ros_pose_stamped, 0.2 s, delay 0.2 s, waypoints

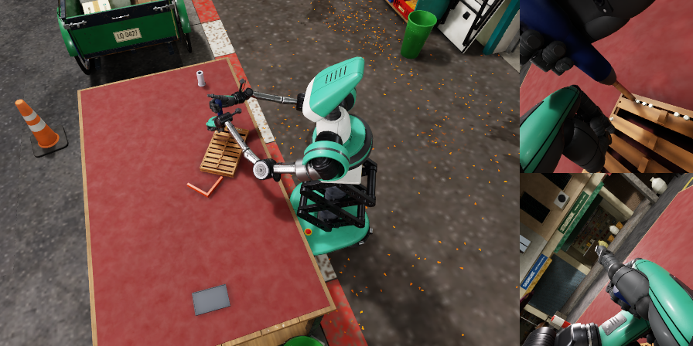R 657 -89 219, 13 99 6, 99 -13 3, 0, tips 67 94 80, 21 46 83, 5 41 79, -12 38 73, -29 45 76. L 652 -85 63, 0 0 -100, -79 61 0, 0, tips 21 -44 81, 17 -48 125, 7 -43 74, -10 -40 66, -22 -39 59. Base. Camera 129 1146 1579, 13 -55 -83, -98 -21 -2
right_pose: {position: {x: 0.6573, y: -0.0891, z: 0.2192}, orientation: {x: -0.510, y: -0.460, z: -0.554, w: 0.471}}
right_gripper: {position: 0.0000}
right_thumb: {thumb_x: 0.0668, thumb_y: 0.0944, thumb_z: 0.0797}
right_index: {index_x: 0.0214, index_y: 0.0463, index_z: 0.0825}
right_middle: {middle_x: 0.0046, middle_y: 0.0414, middle_z: 0.0794}
right_ring: {ring_x: -0.0115, ring_y: 0.0378, ring_z: 0.0728}
right_little: {little_x: -0.0287, little_y: 0.0452, little_z: 0.0757}
left_pose: {position: {x: 0.6524, y: -0.0847, z: 0.0632}, orientation: {x: 0.440, y: -0.898, z: 0.002, w: 0.001}}
left_gripper: {position: 0.0000}
left_thumb: {thumb_x: 0.0205, thumb_y: -0.0442, thumb_z: 0.0805}
left_index: {index_x: 0.0172, index_y: -0.0479, index_z: 0.1246}
left_middle: {middle_x: 0.0067, middle_y: -0.0432, middle_z: 0.0742}
left_ring: {ring_x: -0.0100, ring_y: -0.0400, ring_z: 0.0660}
left_little: {little_x: -0.0221, little_y: -0.0391, little_z: 0.0593}
base: {forward: 0.0000, left: 0.0000, turn_left: 0.000}

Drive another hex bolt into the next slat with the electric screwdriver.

right_pose: {position: {x: 0.6581, y: -0.0876, z: 0.2142}, orientation: {x: -0.510, y: -0.455, z: -0.554, w: 0.476}}
right_gripper: {position: 0.0007}
right_thumb: {thumb_x: 0.0646, thumb_y: 0.0960, thumb_z: 0.0800}
right_index: {index_x: 0.0215, index_y: 0.0458, index_z: 0.0777}
right_middle: {middle_x: 0.0047, middle_y: 0.0429, middle_z: 0.0741}
right_ring: {ring_x: -0.0115, ring_y: 0.0393, ring_z: 0.0700}
right_little: {little_x: -0.0287, little_y: 0.0450, little_z: 0.0745}
left_pose: {position: {x: 0.6528, y: -0.0848, z: 0.0631}, orientation: {x: 0.447, y: -0.894, z: 0.000, w: 0.000}}
left_gripper: {position: 0.0002}
left_thumb: {thumb_x: 0.0205, thumb_y: -0.0443, thumb_z: 0.0803}
left_index: {index_x: 0.0170, index_y: -0.0486, index_z: 0.1247}
left_middle: {middle_x: 0.0067, middle_y: -0.0432, middle_z: 0.0743}
left_ring: {ring_x: -0.0100, ring_y: -0.0400, ring_z: 0.0661}
left_little: {little_x: -0.0216, little_y: -0.0391, little_z: 0.0596}
base: {forward: -0.0001, left: 0.0005, turn_left: -0.001}
